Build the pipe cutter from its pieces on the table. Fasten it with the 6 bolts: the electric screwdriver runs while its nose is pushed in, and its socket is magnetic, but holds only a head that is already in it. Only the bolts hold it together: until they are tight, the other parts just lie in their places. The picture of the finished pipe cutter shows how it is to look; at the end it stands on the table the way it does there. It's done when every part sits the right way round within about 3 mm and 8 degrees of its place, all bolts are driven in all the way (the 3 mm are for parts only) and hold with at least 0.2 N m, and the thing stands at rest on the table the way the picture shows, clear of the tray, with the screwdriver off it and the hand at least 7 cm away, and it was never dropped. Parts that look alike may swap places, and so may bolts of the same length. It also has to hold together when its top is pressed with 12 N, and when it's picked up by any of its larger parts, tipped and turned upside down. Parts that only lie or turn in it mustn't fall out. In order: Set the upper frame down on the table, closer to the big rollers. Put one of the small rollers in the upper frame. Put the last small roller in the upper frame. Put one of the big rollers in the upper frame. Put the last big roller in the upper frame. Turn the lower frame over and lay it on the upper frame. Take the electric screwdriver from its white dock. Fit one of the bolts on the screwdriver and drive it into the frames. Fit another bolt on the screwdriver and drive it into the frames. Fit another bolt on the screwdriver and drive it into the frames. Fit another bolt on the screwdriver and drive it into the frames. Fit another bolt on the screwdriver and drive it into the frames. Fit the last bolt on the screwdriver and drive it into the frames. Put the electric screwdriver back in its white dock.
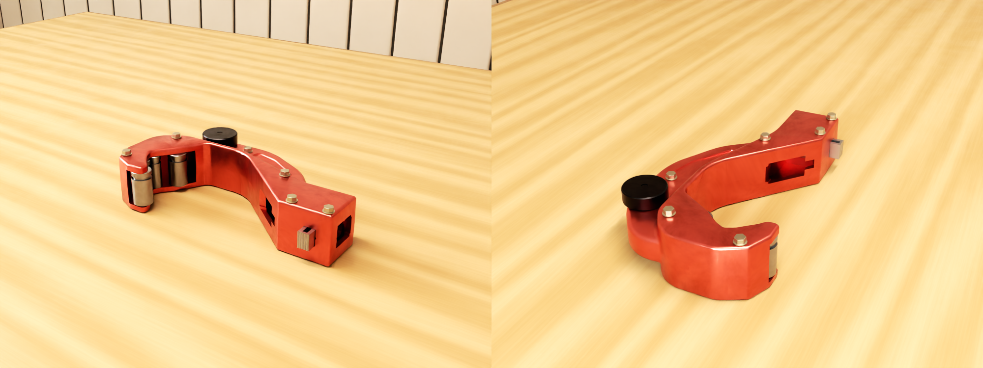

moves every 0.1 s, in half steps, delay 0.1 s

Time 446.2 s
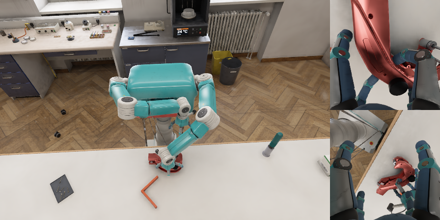C549 R517740422500600500479500402126t500427623i573500623m500573623r427500623e449672406 L497782380504599516500484599035t500525611i575500622m500476609r419500619e547689401

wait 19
L499496501
L499500501500500497500
L499502501500500494500
L499504501501500493500
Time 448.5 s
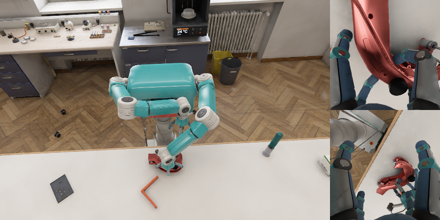C549 R517740422500600500479500402126t500427623i573500623m500573623r427500623e449672406 L497782380505599516499484599035t500525611i575500622m500476609r419500619e547689401

L499502501501500493500
L500500503
hold
hold
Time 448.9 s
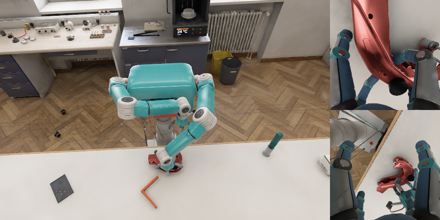C549 R517740422500600500479500402126t500427623i573500623m500573623r427500623e449672406 L497784380509598517499484599035t500525611i575500622m500476609r419500619e544690401

hold
hold
hold
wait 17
L499498501
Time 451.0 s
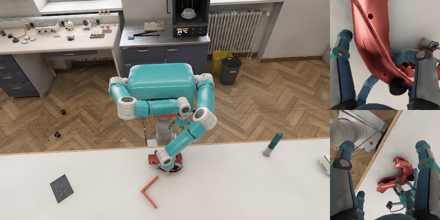C549 R517740422500600500479500402126t500427623i573500623m500573623r427500623e449672406 L497784380509598516499484599035t500525611i575500622m500476609r419500619e544690401

hold
L501500501
L501502501
hold
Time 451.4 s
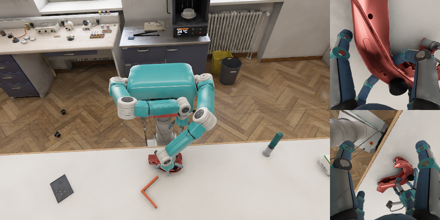C549 R517740422500600500479500402126t500427623i573500623m500573623r427500623e449672406 L497785380509598516499484599035t500525611i575500622m500476609r419500619e544691401

L499500501
L500498503
L503498503
L501496501
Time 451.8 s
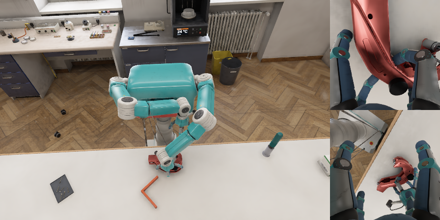C549 R517741422500600500479500402126t500427623i573500623m500573623r427500623e449672406 L497785380509598517499483599035t500525611i575500622m500476609r419500619e544692401

hold
L499496501
hold
hold
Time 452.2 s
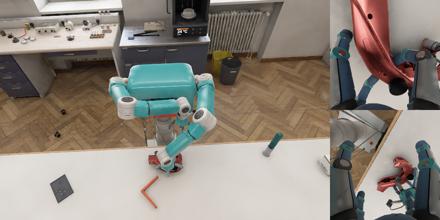C549 R517741422500600500479500402126t500427623i573500623m500573623r427500623e449672406 L497786380509598517499483599035t500525611i575500622m500476609r419500619e544692401

hold
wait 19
L499496501
L499500501499502501500
L500502503497502503500
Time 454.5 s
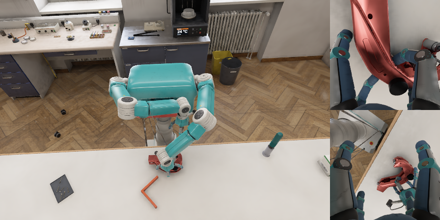C549 R517741422500600500479500402126t500427623i573500623m500573623r427500623e449672406 L497786380509598516499484599035t500525611i575500622m500476609r419500619e544692401

L501502501499500504500
L501500501
L499500501t500485491
L499500501
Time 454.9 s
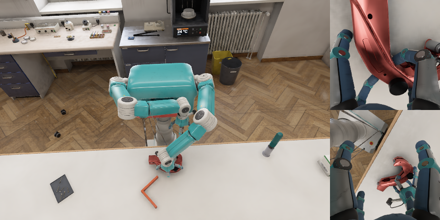C549 R517741422500600500479500402126t500427623i573500623m500573623r427500623e449672406 L497787380507599515500485599035t500525611i575500622m500476609r419500619e545693401

L499502501500500503500m500520487
hold
L500498503
L500498503t500485490
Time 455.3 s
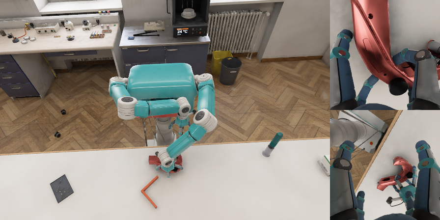C549 R517741422500600500479500402126t500427623i573500623m500573623r427500623e449672406 L497789380506599515500485599035t500525612i575500622m500476609r419500619e545694401

L501498501
hold
hold
L500498503500500503500m500520488
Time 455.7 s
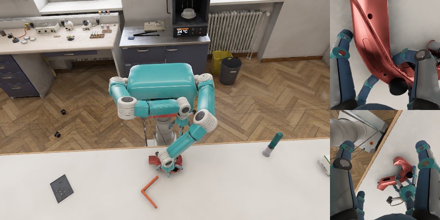C549 R517740422500600500479500402126t500427623i573500623m500573623r427500623e449672406 L497789380506599515500485599035t500525611i575500622m500476609r419500619e545694401

hold
hold
L499496504
hold
L499498501
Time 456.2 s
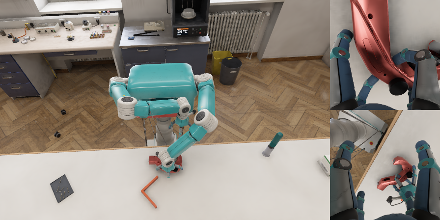C549 R517740422500600500479500402126t500427623i573500623m500573623r427500623e449672406 L497789380505599515500485599035t500525611i575500622m500476609r419500619e546694401

hold
hold
L500498503
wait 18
L500500503t500488492m500516491r503500502
L500498503t500495497m500507497r501500501
L500496503t500501500m500500501r501500500
L500494503t500502500m500498500r501500500
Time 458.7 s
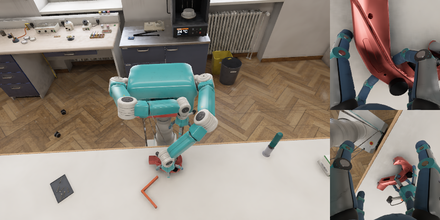C549 R517741422500600500479500402126t500427623i573500623m500573623r427500623e449672406 L497789380505599515500485599036t500526611i575500622m500476609r418500619e546694401

L500490503t500501500m500500501
L501486501499500501500t500501500m500499500
L500480500t500503500i501500499m500498500r499500500
L500472500t500507504i510500495m500488509r492500496
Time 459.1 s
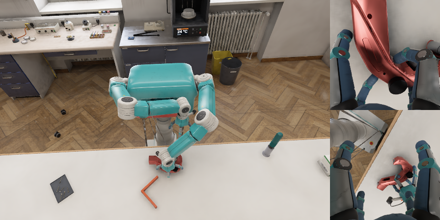C549 R517740422500600500479500402126t500427623i573500623m500573623r427500623e449672406 L497788381504599515500485599041t500528612i575500622m500473610r418500618e546693401

L500462500t500511508i512500494m500486511r489500493
L500460500t500510508i515500491m500489509r490500493
L499462501i510500493m500496503r493500494
L499472501i509500494r495500496
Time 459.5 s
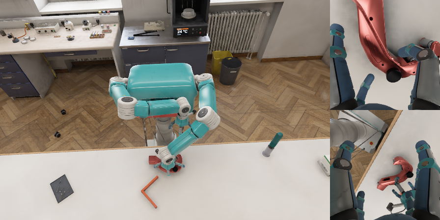C549 R517741422500600500479500402126t500427623i573500623m500573623r427500623e449672406 L497781380504599515500485599065t500539619i588500615m500460620r408500612e548689401

Li506500496
Li504500497
Li502500498
hold
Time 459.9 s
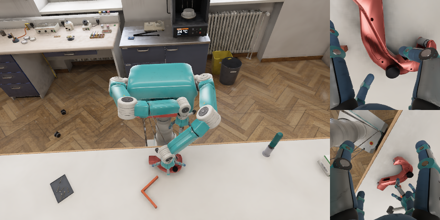C549 R517741422500600500479500402126t500427623i573500623m500573623r427500623e449672406 L497779380504599515500485599066t500540621i595500609m500460620r404500609e548687401

Li502500498
hold
Lt500503501m500497501
Lt500513504m500487504
Lt500522504i503500497m500476504
Lt500527502m500474502
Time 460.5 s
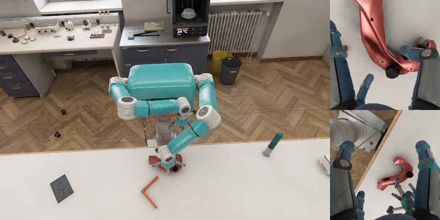C549 R517741422500600500479500402126t500427623i573500623m500573623r427500623e449672406 L497779380504599515500485599074t500544622i594500610m500457622r404500609e548687401

Lt500518500m500479499
Lt500511498m500488498
Lt500505499
Lt500503499
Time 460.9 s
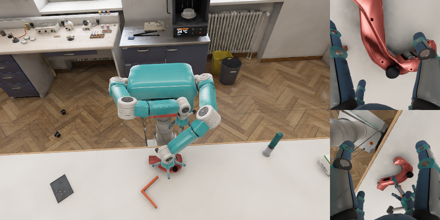C549 R517741422500600500479500402126t500427623i573500623m500573623r427500623e449672406 L497779380504599515500485599126t500570624i594500610m500430624r404500609e548687401

hold
hold
hold
hold
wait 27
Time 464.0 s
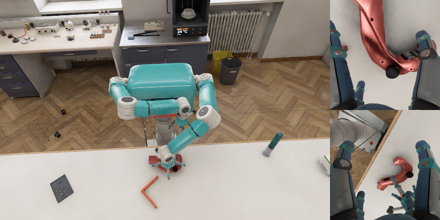C549 R517741422500600500479500402126t500427623i573500623m500573623r427500623e449672406 L497779380504599515500485599126t500573623i595500609m500428623r404500609e548687401

hold
hold
hold
hold
hold
hold
hold
hold
hold
hold
hold
hold
hold
hold
hold
hold
hold
hold
hold
hold
hold
hold
hold
hold
Li501500499
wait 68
Lt500498500i501500499m500502500
L494492503t500495500m500505500e493490502
Re499500499 L486486509499500501500t500493500m500506500
L473486521494500503500t500488500m500511500
L458494535492498506500t500494501i501500499m500509502
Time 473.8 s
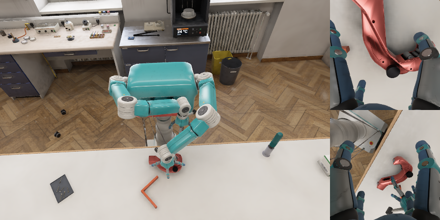C549 R517740422500600500479500402126t500427623i573500623m500573623r427500623e449672406 L495777381504599514500486599122t500568623i595500610m500432623r404500609e547685401

L445490537489498509500t500484502i499500501m500525502r503500502e467474510
L438496544489500509500t500474500i497500503m500540497r505500504
L438496544489500509500t500471498i495500504m500542493r505500504
L441496541489498509500t500465490i494500505m500545479r505500504
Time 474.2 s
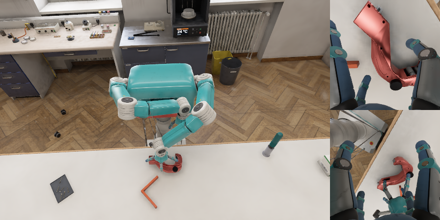C549 R517741422500600500479500402126t500427623i573500623m500573623r427500623e448673406 L484777389498600507500493600081t500550625i593500611m500456625r407500611e541681403

L460498529492498506500t500467485i495500504m500535477r505500504e475496507
L485496513t500508501i498500501m500480505r501500500e501512496
Lt500513506i505500496m500475513r493500494e518522489
L494502503t500522508m500467514
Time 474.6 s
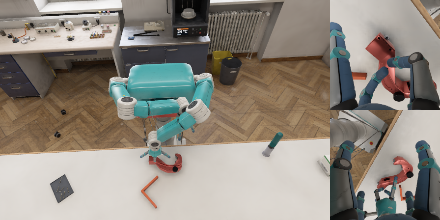C549 R517740422500600500479500402126t500427623i573500623m500573623r427500623e449673406 L476777395494600502500498600005t500515615i588500615m500497609r412500615e536680404

L483510509497500503500t500510502i507500494m500482504r494500495
L484518512t500505500i503500497r497500498e491522498
Re499502499 L493522507i503500497e503536494
L497526503t500501499i502500498
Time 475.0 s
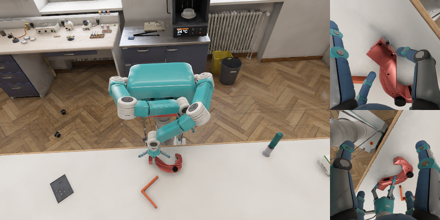C549 R517740422500600500479500402126t500427623i573500623m500573623r427500623e449672406 L473780396493600501500499600059t500537624i592500612m500464623r404500609e536685404

L497530503t500501500
L497520500e499524499
L500522503
L501514501e501520499
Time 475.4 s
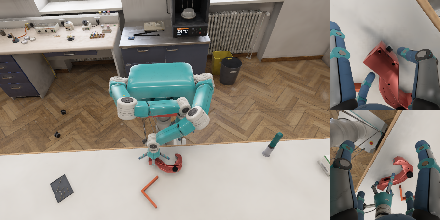C549 R517740422500600500479500402126t500427623i573500623m500573623r427500623e449672406 L473786396492600501500499600061t500538623i590500613m500463623r404500608e536691403

hold
hold
hold
hold
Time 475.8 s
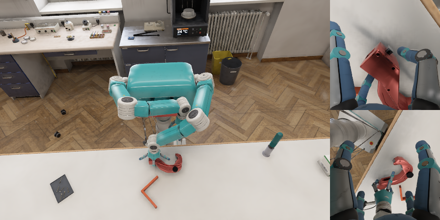C549 R517741422500600500479500402126t500427623i573500623m500573623r427500623e449672406 L473788396492600501500499600062t500538623i590500614m500463623r404500608e536694403

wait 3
Lt500499500i506500495m500501500
Lt500495500m500505500
L500498503
Lt500498500m500502500
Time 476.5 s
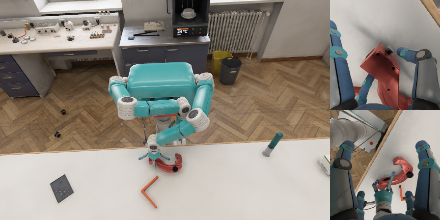C549 R517741422500600500479500402126t500427623i573500623m500573623r427500623e449672406 L473788396492600501500499600057t500535623i594500610m500465623r404500608e536694403

L500496503t500495499i501500499m500507499r501500501
Lt500490497i498500502m500514496r503500503
Lt500485496i495500504m500521493r506500505
Lt500491498i495500505m500514496r507500505
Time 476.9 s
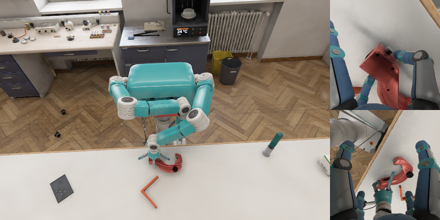C549 R517741422500600500479500402126t500427623i573500623m500573623r427500623e449672406 L473788396492600501500499600041t500527622i595500610m500473622r405500610e536694403

Lt500491497i495500504m500515494r506500505
Li495500504r505500504
Lt500489496i494500504m500517493r506500504
L500496503499500499500i496500503r505500503
